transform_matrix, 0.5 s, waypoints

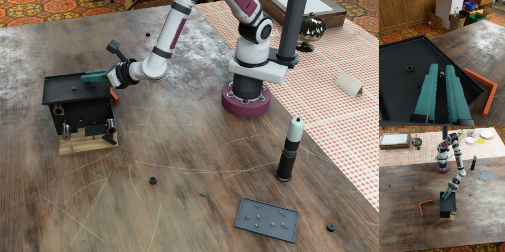R 343 -383 204, -1 -93 -36, -100 0 1, 12. Camera 1024 250 795, -68 -31 -66, -42 91 1
matrix: 0.013 -1.000 -0.005 0.343 -0.365 0.000 -0.931 -0.383 0.931 0.014 -0.365 0.204; gripper: 0.012

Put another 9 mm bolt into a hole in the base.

matrix: -0.037 -0.999 -0.016 0.343 -0.401 0.029 -0.916 -0.360 0.915 -0.028 -0.402 0.232
